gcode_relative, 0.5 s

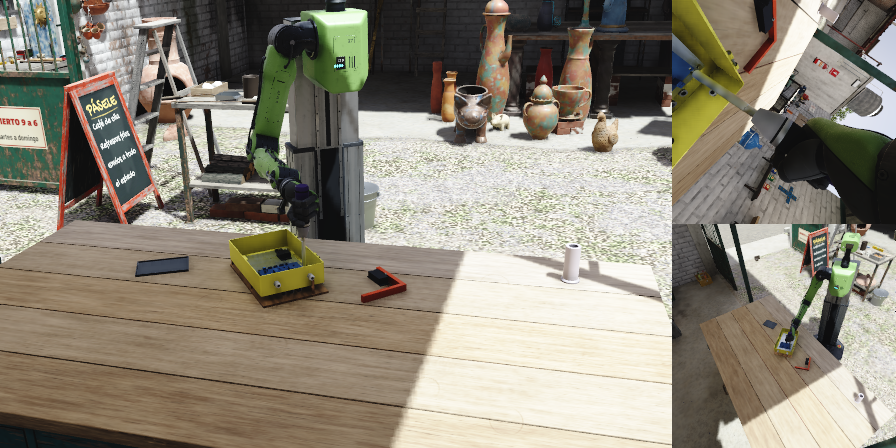R 611 -330 974, 77 -64 -6, 63 77 -8, 0, tips 36 65 102, 19 36 71, 6 34 70, -9 30 65. Base. Camera 2177 -756 1590, -88 30 -37, 34 94 -3

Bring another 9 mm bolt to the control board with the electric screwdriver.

G91 G1 X-2.0 Y-1.3 Z-4.6 A0.2 B-0.1 C0.2 S0.0
M100 (index) 0.5 0.0 1.0
